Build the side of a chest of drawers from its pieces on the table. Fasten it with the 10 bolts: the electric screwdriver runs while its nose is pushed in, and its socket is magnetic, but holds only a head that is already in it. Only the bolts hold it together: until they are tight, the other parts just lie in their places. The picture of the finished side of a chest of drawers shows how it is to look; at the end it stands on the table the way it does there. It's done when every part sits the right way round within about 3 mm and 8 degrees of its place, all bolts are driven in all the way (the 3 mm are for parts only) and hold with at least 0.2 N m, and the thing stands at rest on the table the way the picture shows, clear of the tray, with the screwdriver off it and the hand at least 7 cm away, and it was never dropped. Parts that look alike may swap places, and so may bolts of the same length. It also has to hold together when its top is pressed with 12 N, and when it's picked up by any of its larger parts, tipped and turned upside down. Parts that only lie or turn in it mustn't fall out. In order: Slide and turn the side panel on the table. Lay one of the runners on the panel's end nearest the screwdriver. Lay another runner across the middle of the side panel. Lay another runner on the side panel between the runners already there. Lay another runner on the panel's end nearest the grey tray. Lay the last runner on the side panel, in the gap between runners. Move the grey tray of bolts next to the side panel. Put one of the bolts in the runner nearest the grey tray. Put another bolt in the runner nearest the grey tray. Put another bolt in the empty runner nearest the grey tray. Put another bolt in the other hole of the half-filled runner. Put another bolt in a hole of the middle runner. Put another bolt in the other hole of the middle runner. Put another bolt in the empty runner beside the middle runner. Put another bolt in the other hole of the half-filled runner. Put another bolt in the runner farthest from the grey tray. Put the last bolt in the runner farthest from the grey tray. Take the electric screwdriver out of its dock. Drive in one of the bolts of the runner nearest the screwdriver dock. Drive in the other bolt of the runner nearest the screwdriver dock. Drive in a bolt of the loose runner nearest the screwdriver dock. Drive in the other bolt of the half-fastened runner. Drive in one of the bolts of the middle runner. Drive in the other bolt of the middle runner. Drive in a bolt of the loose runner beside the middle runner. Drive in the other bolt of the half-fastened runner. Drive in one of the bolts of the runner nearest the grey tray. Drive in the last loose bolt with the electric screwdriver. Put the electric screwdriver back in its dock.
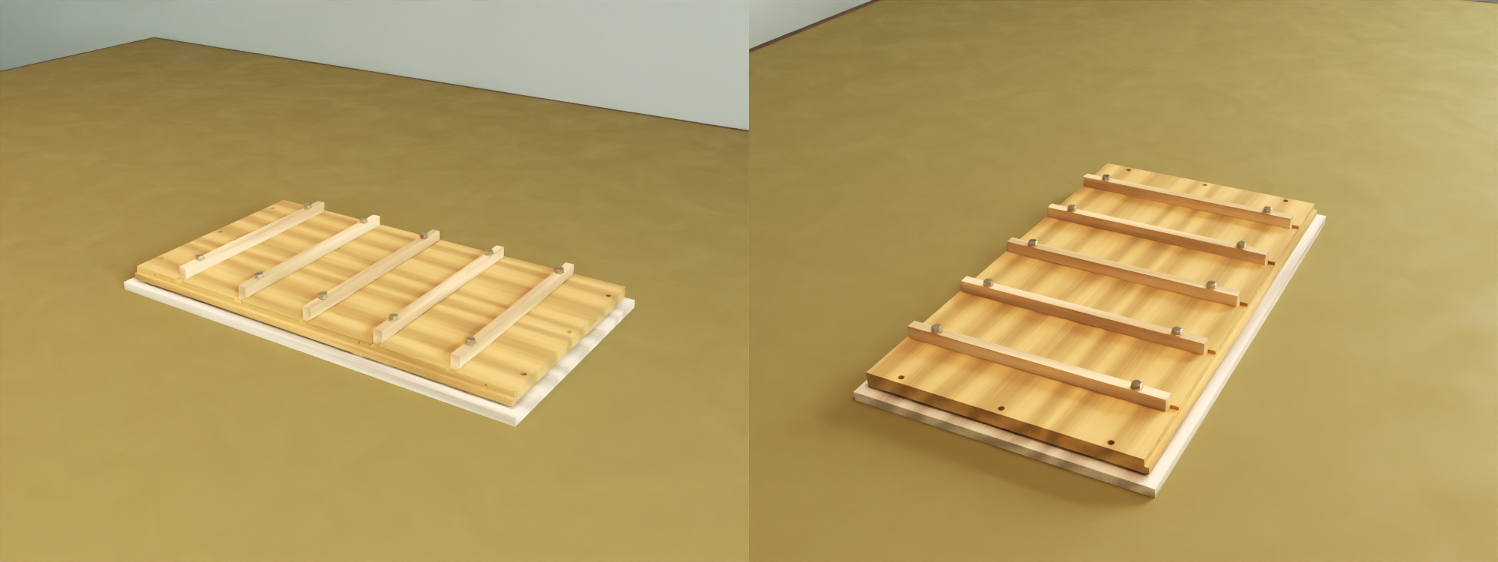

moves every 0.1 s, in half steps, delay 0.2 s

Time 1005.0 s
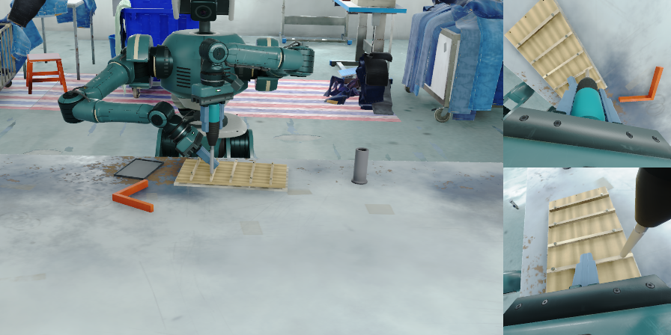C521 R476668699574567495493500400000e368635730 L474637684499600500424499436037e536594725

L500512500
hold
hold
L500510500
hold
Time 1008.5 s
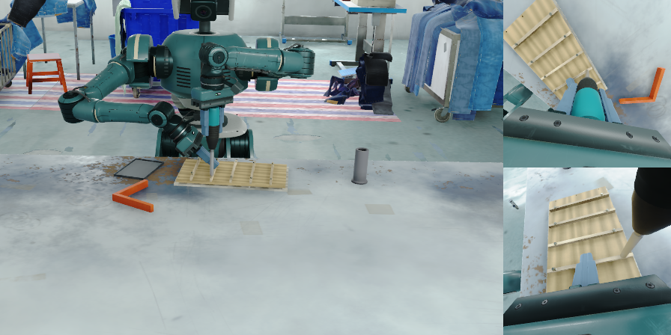C521 R476668699574567495493500400000e368635730 L474639684500600499424499436037e536595725

L500512500
hold
hold
hold
hold
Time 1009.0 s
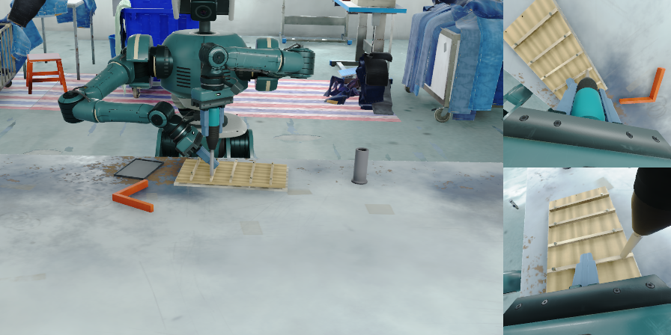C521 R476668699574567495493500400000e368635730 L474639684500600499424499436037e536595725

hold
L500512500
hold
hold
hold
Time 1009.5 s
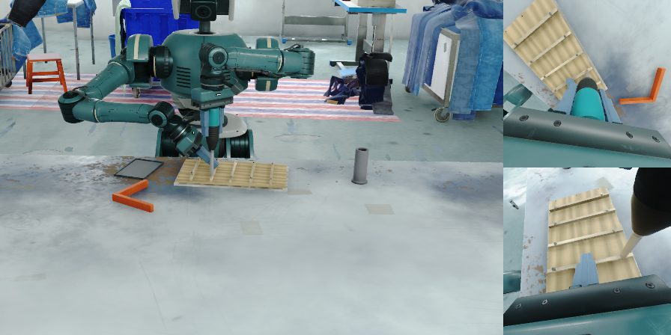C521 R476668699574567495493500400000e368635730 L474639684500600499424499436037e536596725

hold
L500512500
hold
R500508500
hold
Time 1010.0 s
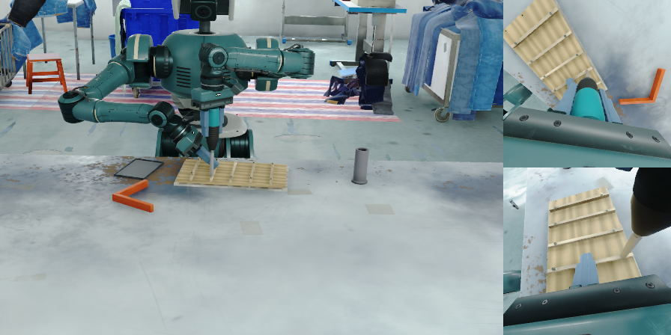C521 R476668699574567495493500400000e368635730 L474639684500600499424499435037e536596725

hold
hold
Le501530494
hold
hold
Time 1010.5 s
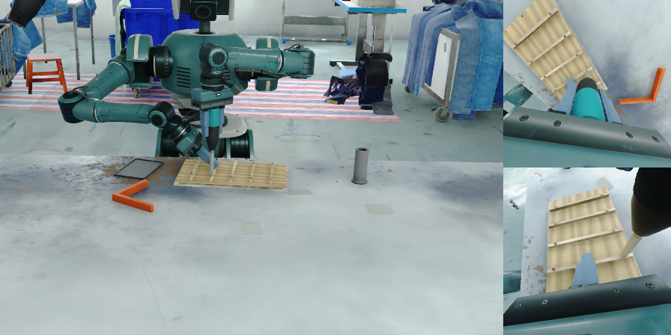C521 R476668699574568495493500400000e368635730 L474639684500600499424499436037e536598725

hold
hold
L500510500
L500508500
L500504500
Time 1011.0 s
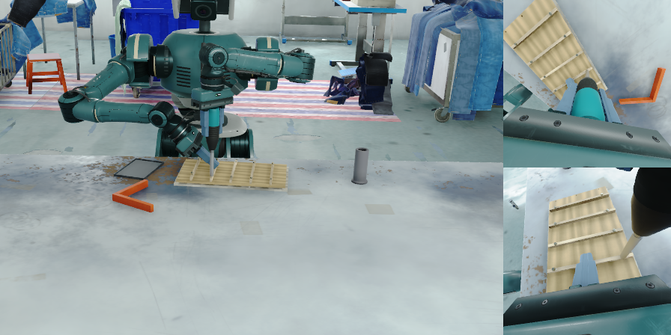C521 R476668699574567495493500400000e368635730 L474639684500600499424499436037e536599724

L500498500
L500492500
L500490500
L502484502
L505474507
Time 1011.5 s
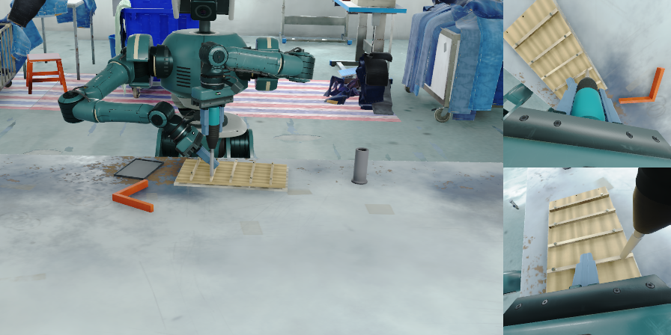C521 R476668699574567495493500400000e368635730 L474638684500600500424500436037e536598724

L512474512
L524478523e530476514
L534482537e545472521
L535484551
L525490560
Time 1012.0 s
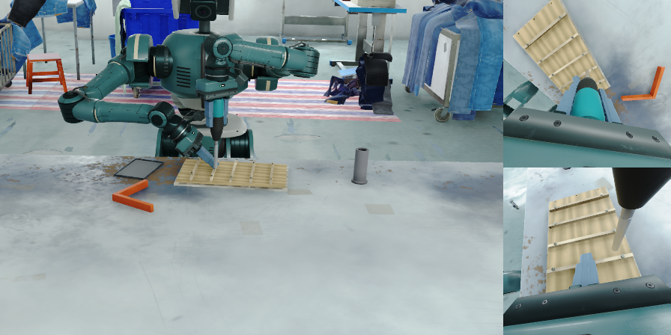C521 R476668699574567495493500400000e368635730 L479632689500600500424500436037e542593727

L514492568
L503494572
L492496566
L481498557
L470502551
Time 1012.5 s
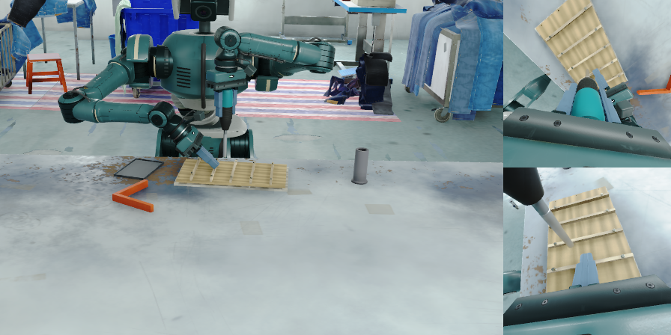C521 R476668699574567495493500400000e368635730 L481631709500600500424500436037e551592732

L470502541
L476500528
L487498516
hold
hold
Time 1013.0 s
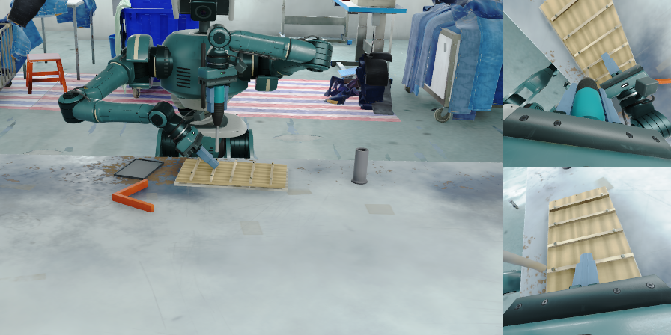C521 R476668699574567495493500400000e368635730 L475631717500600500424500436037e548590731

hold
hold
hold
hold
hold
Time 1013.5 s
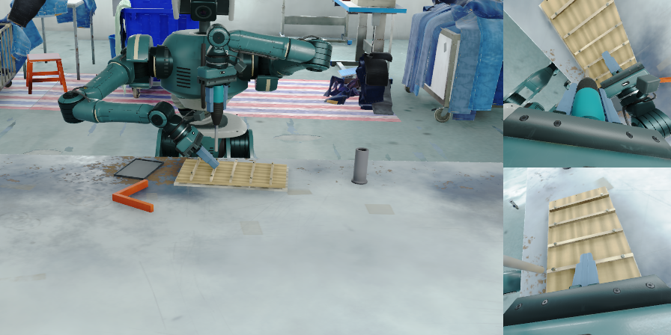C521 R476668699574567495493500400000e368635730 L475631718500600500423500436037e548590731

hold
hold
hold
hold
hold
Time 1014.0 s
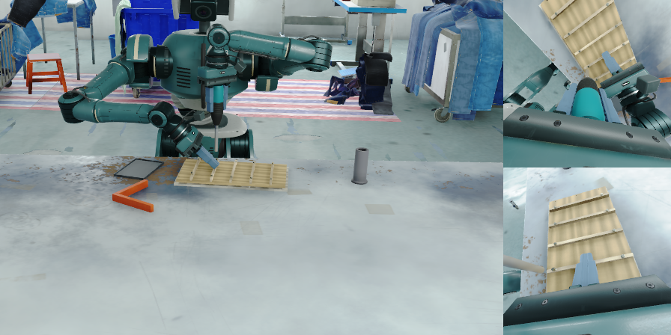C521 R476668699574567495493500400000e368635730 L475631718500600500424500436037e548590731

hold
hold
hold
hold
hold
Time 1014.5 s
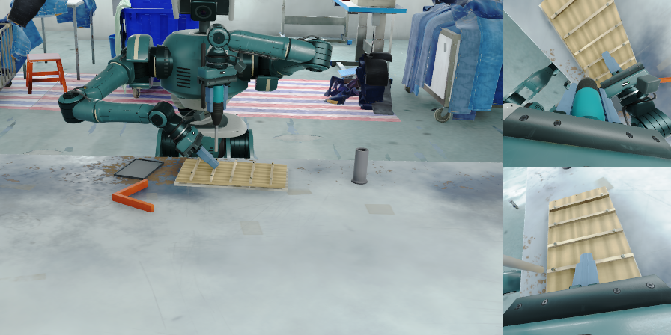C521 R476668699574567495493500400000e368635730 L475631718500600500424500436037e548590731

hold
hold
hold
hold
hold
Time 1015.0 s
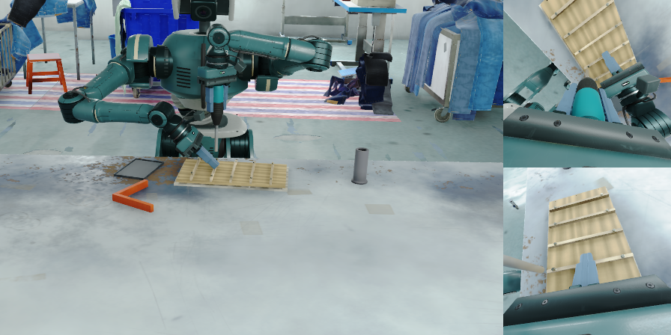C521 R476668699574567495493500400000e368635730 L475631718500600500423500436037e548590731

hold
hold
hold
hold
hold
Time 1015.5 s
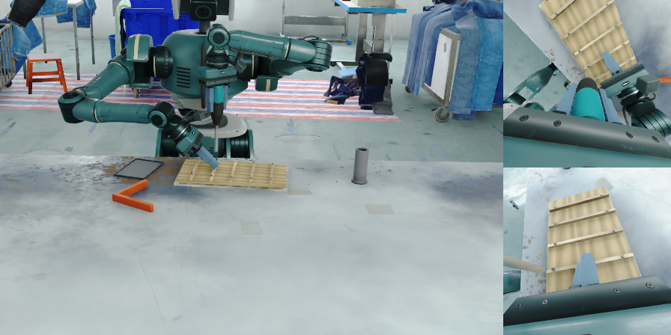C521 R476668699574567495493500400000e368635730 L475631718500600500423500436037e548590731

hold
hold
hold
hold
hold
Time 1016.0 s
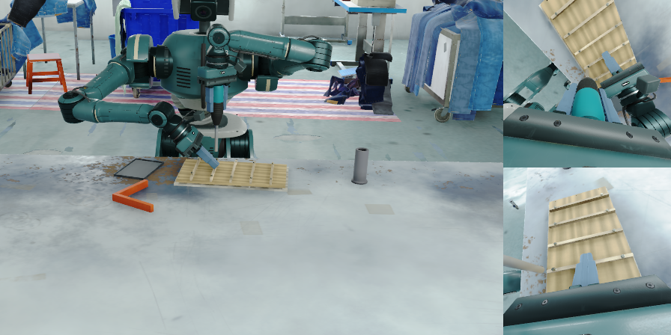C521 R476668699574567495493500400000e368635730 L475631718500600500423500436037e548590731

hold
hold
hold
hold
hold
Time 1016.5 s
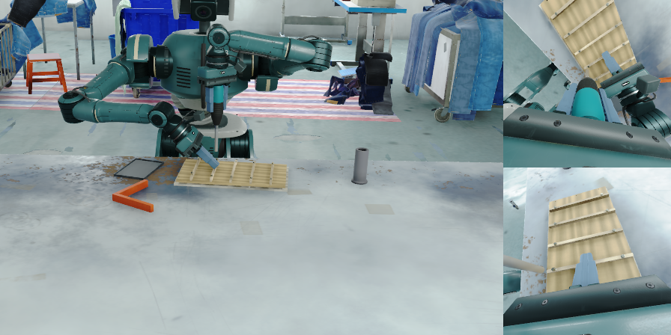C521 R476668699574567495493500400000e368635730 L475631718500600500423500436037e548590731

hold
hold
hold
hold
hold
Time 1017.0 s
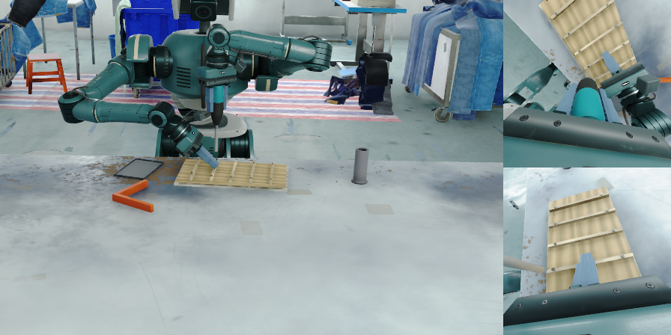C521 R476668699574567495493500400000e368635730 L475631718500600500423500436037e548590731

hold
hold
hold
hold
hold
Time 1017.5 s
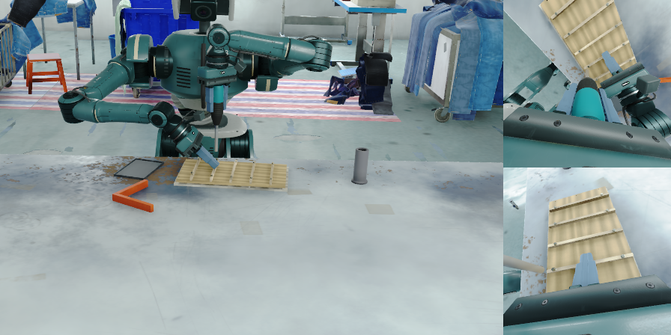C521 R476668699574567495493500400000e368635730 L475631718500600500423500436037e548590731

hold
hold
hold
hold
L500500500
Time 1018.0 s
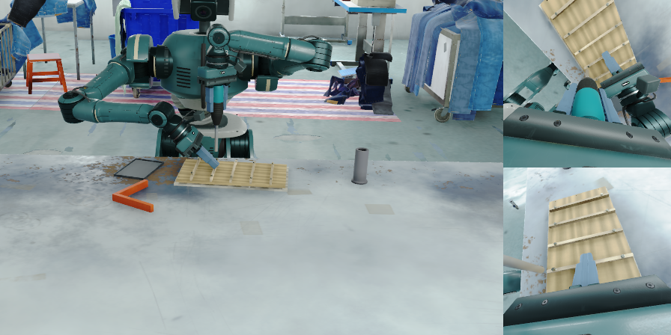C521 R476668699574567495493500400000e368635730 L475631718500600500423500436037e548590731

L501504496
L503508493
L504510491
L504510491
L501510494
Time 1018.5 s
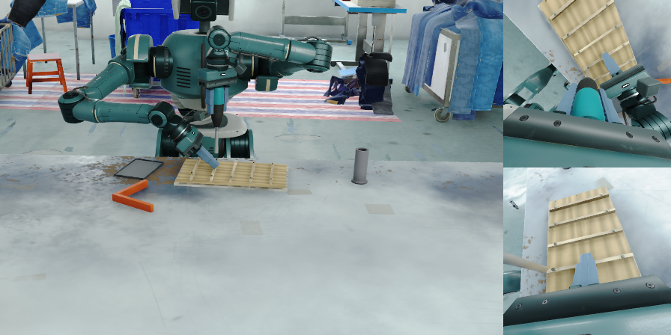C521 R476668699574567495493500400000e368635730 L476633716499600500423500436037e549592731

L500508498
L500508500
L500510500
L500510500
L500510500
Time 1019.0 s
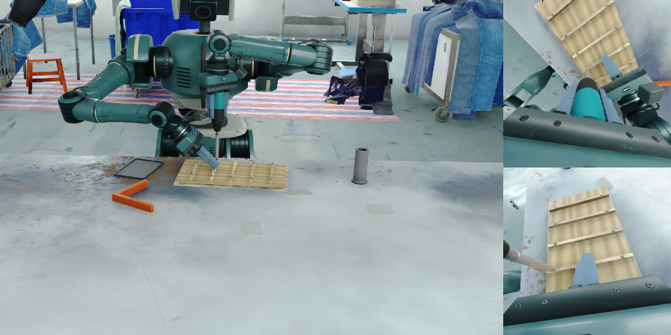C521 R476668699574567495493500400000e368635730 L476636716500600500424500436037e549593730

L500510500
L500510500
L500508500
L500508500
hold
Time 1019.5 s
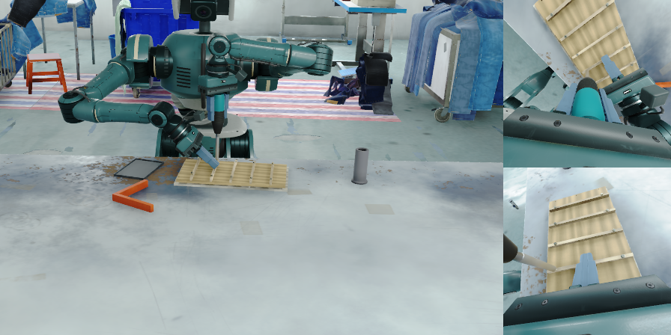C521 R476668699574567495493500400000e368635730 L476637716500600500424500436037e549594730

L500508500
hold
L500510500
hold
hold
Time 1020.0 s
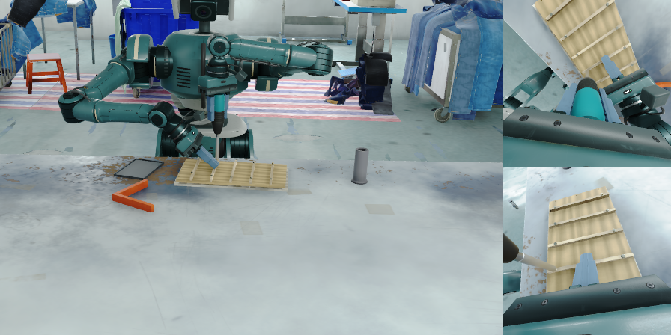C521 R476668699574567495493500400000e368635730 L476638716500600500424500436037e549594730

hold
hold
hold
L500510500
hold
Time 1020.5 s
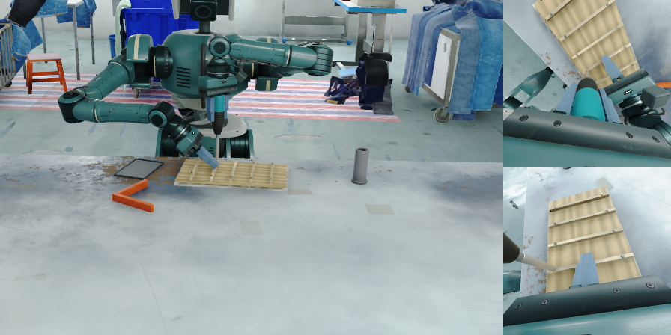C521 R476668699574567495493500400000e368635730 L476638716500600500424500436037e549594730

hold
hold
hold
hold
hold
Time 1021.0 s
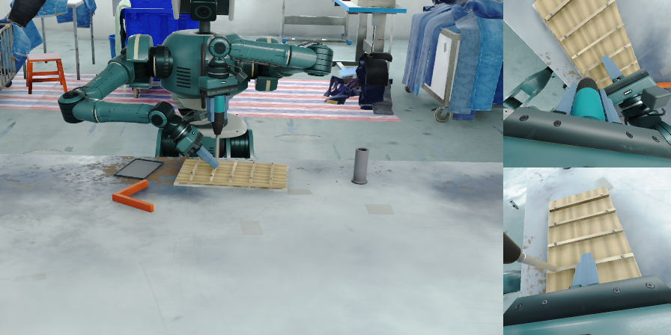C521 R476668699574567495493500400000e368635730 L476638716500600500424500436037e549594730

L500510500
hold
hold
hold
hold
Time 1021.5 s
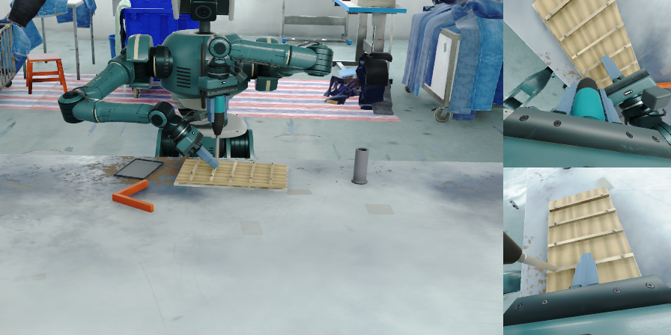C521 R476668699574567495493500400000e368635730 L476638716500600500424500436037e549594730

hold
hold
L500510500
hold
hold
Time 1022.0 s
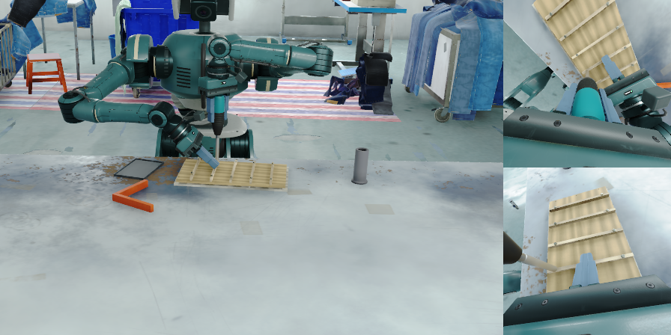C521 R476668699574567495493500400000e368635730 L476638716500600500424500436037e549594730

hold
hold
hold
hold
L500510500
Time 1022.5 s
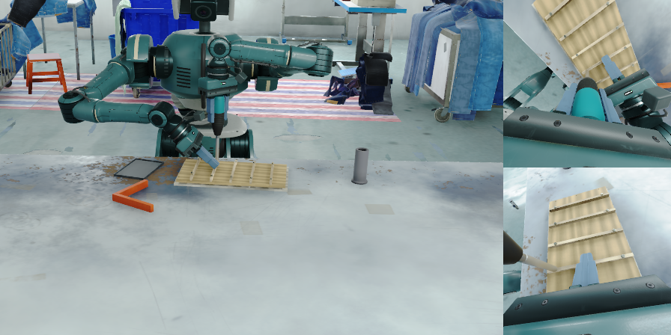C521 R476668699574567495493500400000e368635730 L476639716500600500424500435037e549594730

hold
hold
hold
hold
hold
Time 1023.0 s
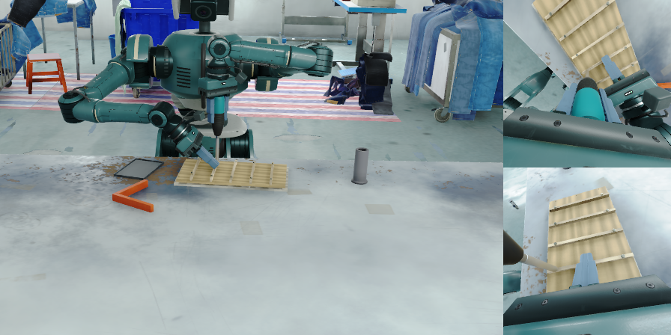C521 R476668699574567495493500400000e368635730 L476639716500600500424500435037e549594730

L500510500
hold
hold
hold
hold
